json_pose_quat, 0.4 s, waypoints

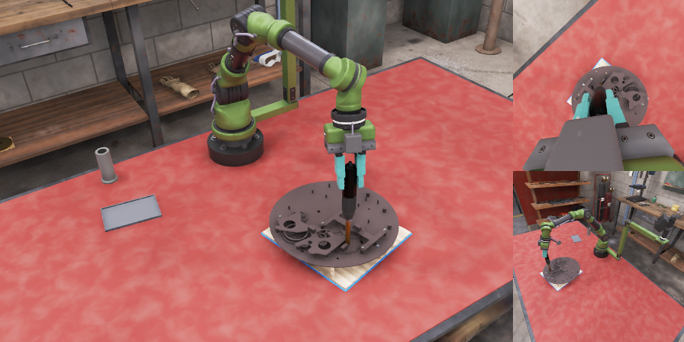R 546 -4 231, 22 -9 -97, -45 -89 -2, 28. Camera 1238 -579 917, -72 37 -59, 50 87 -6
{"arm": {"position": [0.546, -0.004, 0.231], "rotation": [0.020, 0.966, -0.231, 0.117], "gripper": 0.028}}

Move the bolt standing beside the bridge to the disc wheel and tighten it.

{"arm": {"position": [0.547, -0.004, 0.225], "rotation": [0.021, 0.966, -0.231, 0.115], "gripper": 0.000}}
